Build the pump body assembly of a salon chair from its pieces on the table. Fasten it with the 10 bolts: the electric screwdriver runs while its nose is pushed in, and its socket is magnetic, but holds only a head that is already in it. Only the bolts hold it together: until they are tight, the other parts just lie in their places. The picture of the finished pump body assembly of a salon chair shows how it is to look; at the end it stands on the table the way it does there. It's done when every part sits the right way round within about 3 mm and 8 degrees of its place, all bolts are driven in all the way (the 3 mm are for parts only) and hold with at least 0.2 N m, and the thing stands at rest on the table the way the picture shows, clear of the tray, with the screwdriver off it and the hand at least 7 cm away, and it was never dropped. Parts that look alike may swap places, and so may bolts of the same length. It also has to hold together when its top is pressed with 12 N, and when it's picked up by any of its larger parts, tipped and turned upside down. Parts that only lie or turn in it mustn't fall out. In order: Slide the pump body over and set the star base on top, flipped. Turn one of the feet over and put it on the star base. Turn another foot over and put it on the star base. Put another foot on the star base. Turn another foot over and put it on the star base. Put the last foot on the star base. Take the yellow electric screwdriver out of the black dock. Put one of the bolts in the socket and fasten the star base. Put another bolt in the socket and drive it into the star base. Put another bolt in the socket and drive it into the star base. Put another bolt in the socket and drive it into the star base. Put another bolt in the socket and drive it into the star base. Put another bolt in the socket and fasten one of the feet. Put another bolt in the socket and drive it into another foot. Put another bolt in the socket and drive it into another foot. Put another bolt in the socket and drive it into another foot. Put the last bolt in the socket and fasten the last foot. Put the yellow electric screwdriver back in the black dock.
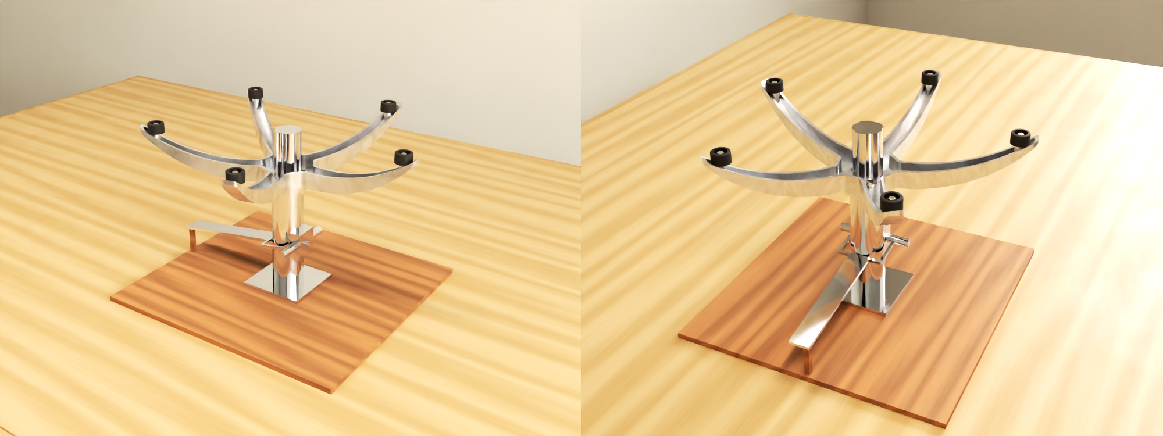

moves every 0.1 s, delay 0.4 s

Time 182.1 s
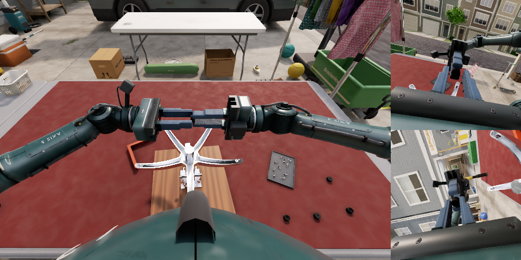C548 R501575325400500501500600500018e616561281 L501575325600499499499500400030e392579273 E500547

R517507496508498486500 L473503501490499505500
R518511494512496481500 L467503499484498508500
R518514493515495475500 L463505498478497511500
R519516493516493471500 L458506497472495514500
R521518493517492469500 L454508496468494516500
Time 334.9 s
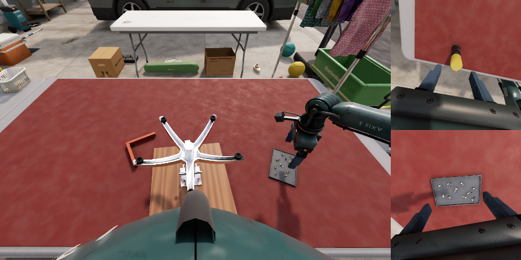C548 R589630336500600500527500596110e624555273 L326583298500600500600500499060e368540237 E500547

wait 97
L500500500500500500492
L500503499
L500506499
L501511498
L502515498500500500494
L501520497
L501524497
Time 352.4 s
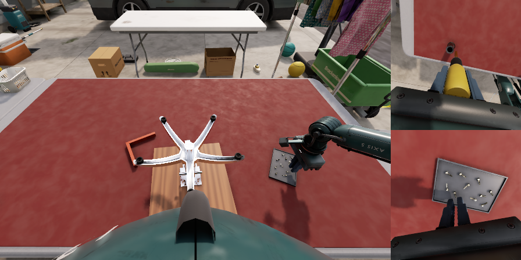C548 R595644328500600499495501600008e626559268 L336570299500600500600500499034e368540235 E500547

L550494510
L550495510
L551494510
L551493510
L552493509
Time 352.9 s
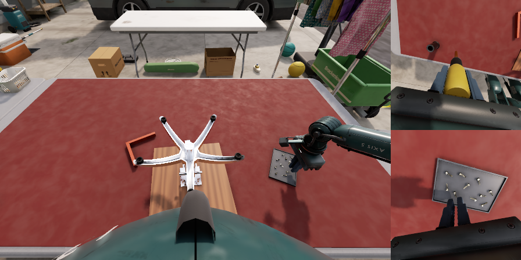C548 R595644329500600499495501600008e626559268 L361566304500600500600500499034e368540234 E500547

L552494509e503486518
L552494510
L551494512e506480524
L551495513
L551493513
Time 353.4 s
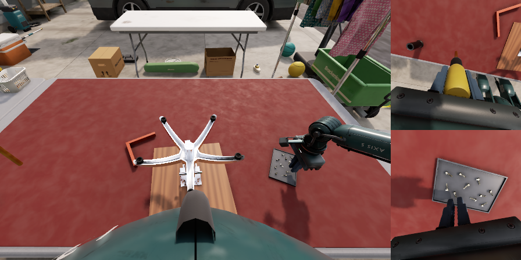C548 R595644329500600499495501600008e626559268 L387563308500600500600500499034e368537241 E500547

L552494512e514477531
L553493511
L554492511
L552492511
L549493510
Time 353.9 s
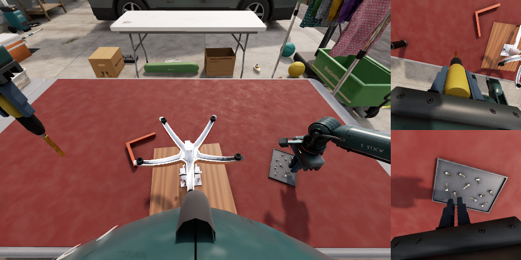C548 R595645329500600499495501600008e626559268 L414561314500600499600500499034e372527254 E500547

L549493510e528479530
R500500500 L551493510
L553492510
L553493509
L552494509
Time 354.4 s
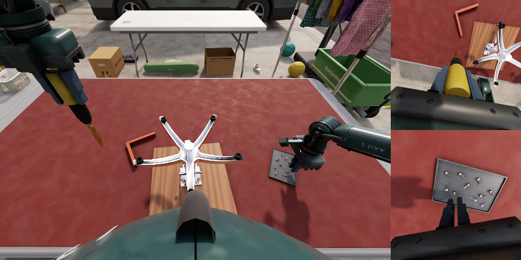C548 R595644329500600499495501600008e626559268 L441557319500600499600500499034e383516272 E500547

L550496509e540486524
L551496510
L551496511
L552496511
L551496510
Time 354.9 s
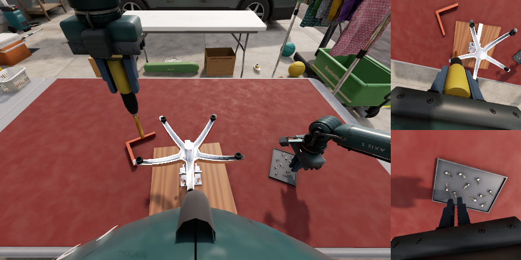C548 R595644329500600499495501600008e626559268 L469554324500600499600500499034e401506287 E500547

L549498510
L548499511
L548500510
L547500508
L540500507
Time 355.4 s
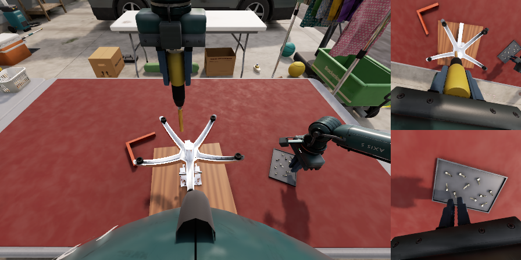C548 R595644329500600499495501600008e626559268 L496552329500600499600500499034e425503298 E500547

L532499507
L521499505
L513499503
L506499501
hold
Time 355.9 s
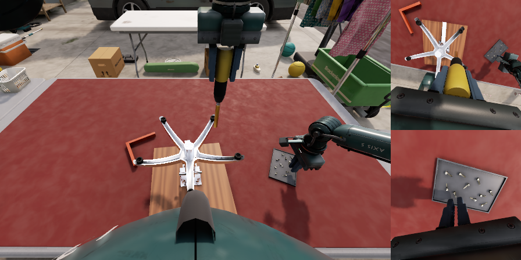C548 R594644329500600499495501600008e626559268 L519553334500600499600500499034e450504301 E500547

hold
hold
hold
hold
hold
hold
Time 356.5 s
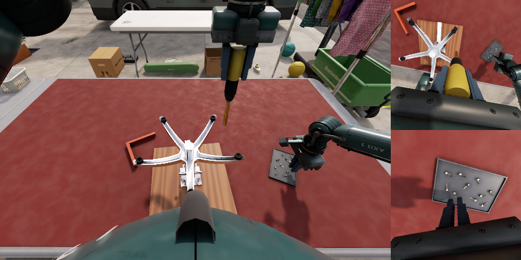C548 R595644329500600499495501600008e626559268 L524553335500600500600500499034e458506301 E500547

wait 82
R500501500
R501503500
R501506500
R500508499500499500500
R499508499
R499507500
hold
hold
hold
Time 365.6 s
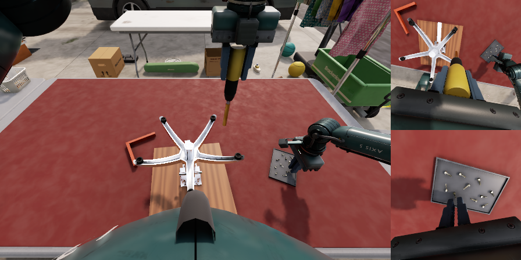C548 R595647329500600499495501600008e625560268 L524553335500600500600500499034e458506301 E500547

hold
R500500500
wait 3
R500501500
hold
R500502500
R500502500
R500502500
hold
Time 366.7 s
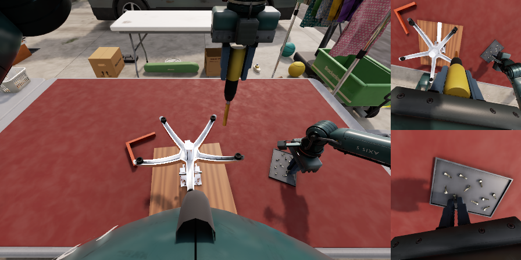C548 R595649329500600500494500600008e625560269 L524553335500600500600500499034e458506301 E500547

R500502500
R500502500
R500502499
R501502499
hold
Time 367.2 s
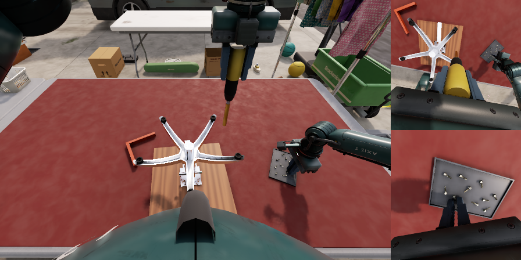C548 R595649329500600499494501600008e625561269 L524553335500600500600500499034e458506301 E500547

R500501500
R499502500
R500500500
hold
hold
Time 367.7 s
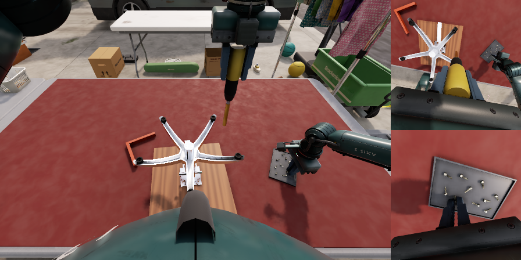C548 R595651329500600500494500600007e625561269 L524553335500600500600500499034e458506301 E500547

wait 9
R500500500500500500492
hold
hold
hold
hold
hold
hold
hold
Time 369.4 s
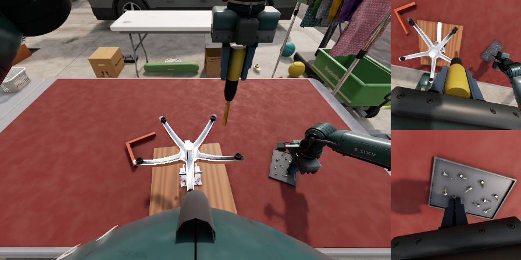C548 R595650329500600499494501600002e625561269 L524553335500600500600500499034e458506301 E500547

hold
R500498500
R500495500
R500492500
R500491500
R500493500
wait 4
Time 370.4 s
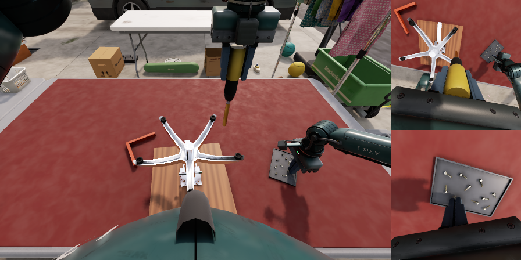C548 R595648328500600499494501600002e625560268 L524553335500600500600500499034e458506301 E500547

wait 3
R499499500
R498495501500500502500
R495489502501500505500 L500499500499500500500
R491481502500500510500
R486474503500501516500 L500499499499500500500
R481466505500501522500 L500499499499500500500
R478460506500501526500 L500499499499500500500
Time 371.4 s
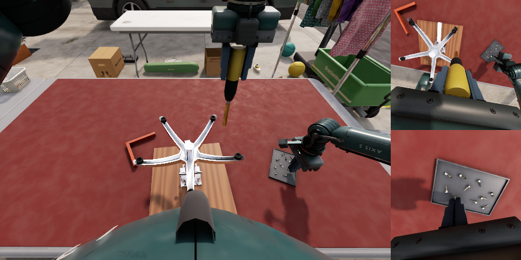C548 R594646329498600500494500600002e625560268 L524553335500600499600500499034e458506301 E500547

R474458507499501529500
R471459507499501531500
R467462506499501531500 L500499500
R464465505499502530500
R461470506499501527500
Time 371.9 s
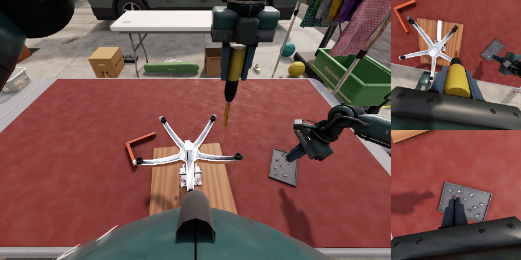C548 R585629331463593500496498600002e629556264 L524553334500600497600500499034e458506301 E500547

R459475507499501525500
R456482506499501523500
R454487504499501522500e490516510
R452489504499501521500
R452489505500501519500
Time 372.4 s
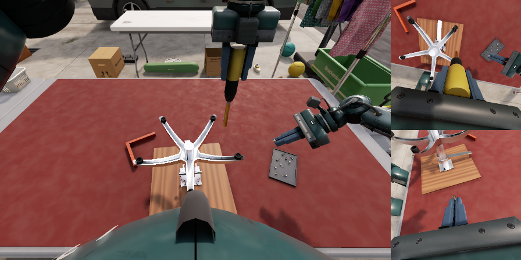C548 R567610335421562500499498600002e628559263 L524553334500600497600500499034e458506301 E500547

R455490504500500516500
R460490501500500513500
R465491498499500509500
R471491496499500506500
R479493495500500503500
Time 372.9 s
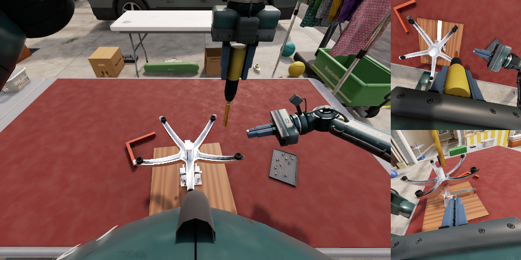C548 R542603338404529501501499600002e622568269 L524553334500600497600500499034e459506301 E500547

R486495494
R491497495
R494498497
hold
hold
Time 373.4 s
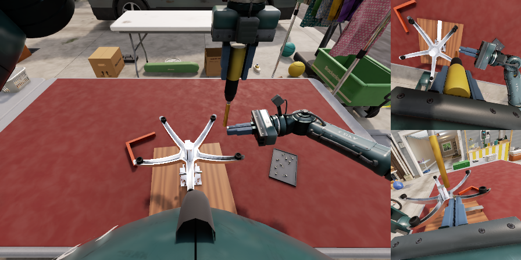C548 R527599336401516501501500600002e617574272 L524553334500600497600500499034e459506301 E500547

hold
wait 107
R500499499497500500500
R500497498492500500500
R499495497488500500500
R499493497486500500500
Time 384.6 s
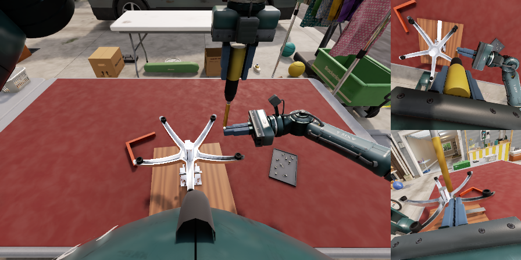C548 R525598335401517501501500600002e617574272 L524553334500600497600500499034e459506301 E500547

R499493498488500500500
R500495499
R500497500
hold
hold
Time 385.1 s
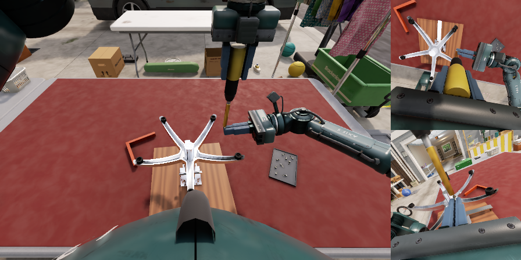C548 R524596334401516498501518598002e617572273 L524553334500600497600500499034e459506301 E500547

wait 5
R500499499
R499498498
R499498498
R499499498
R500499499503500501500
R500500500508500501500
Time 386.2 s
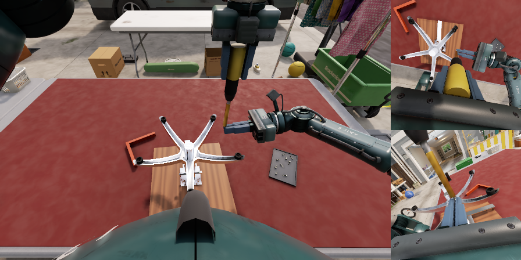C548 R524595334401516497501520598002e617572273 L524553335500600497600500499034e458506301 E500547

R500499501512500500500e501499498 L500500500500502500500
R499499501513500500500 L500499501500505500500
R500499502511500500500 L500499501500512500500
R500499502506500501500 L500500500500519500500
R500500501502500500500 L500500500501524500500
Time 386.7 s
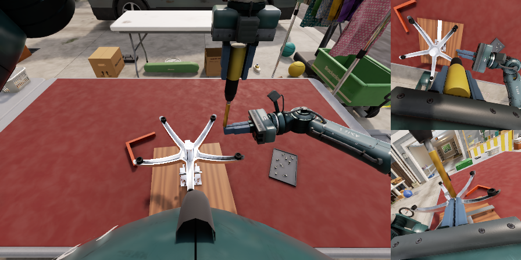C548 R524595334401516498501515599002e618572272 L524552334500600497600500499034e459506301 E500547

R500500501501500500500 L499499500500527500500
L500499500500528500500
L500500499500528500500
L500500499500529500500
L500499499500528500500
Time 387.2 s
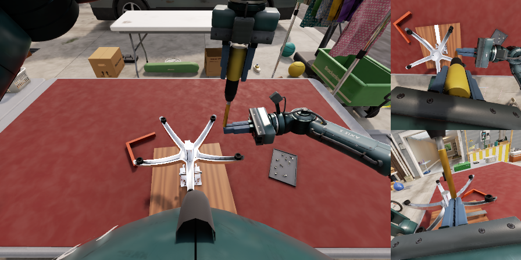C548 R524595334401516501501500600001e618573272 L524553335499600497596500473034e459507302 E500547

L500499500499528500500
L500499500499529500500
L499499500500528500500
L499499499500525500500
hold
